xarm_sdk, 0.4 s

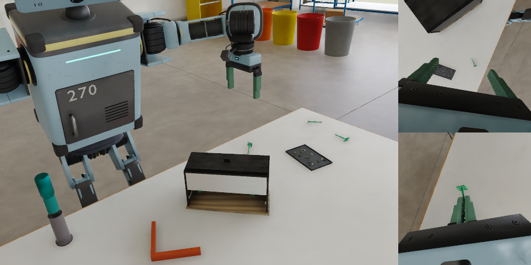R 333 -576 68, -29 45 -85, 85 53 -1, 4. L 399 366 313, 0 0 -100, -100 0 0, 110. Base. Camera 1150 -320 716, -73 49 -48, 59 81 -7
right.set_servo_cartesian([333.4, -575.9, 68.5, -179.6, -32.2, 122.1])
right.set_gripper_position(30)
left.set_servo_cartesian([398.6, 366.1, 312.7, 180.0, 0.1, -90.2])
left.set_gripper_position(850)
base.move(0.0, 0.0, 0.0)

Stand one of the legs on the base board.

right.set_servo_cartesian([333.6, -575.2, 68.9, -179.6, -32.1, 122.1])
right.set_gripper_position(0)
left.set_servo_cartesian([398.9, 367.0, 312.3, 180.0, 0.0, -90.2])
base.move(-4.6, 26.6, -0.8)
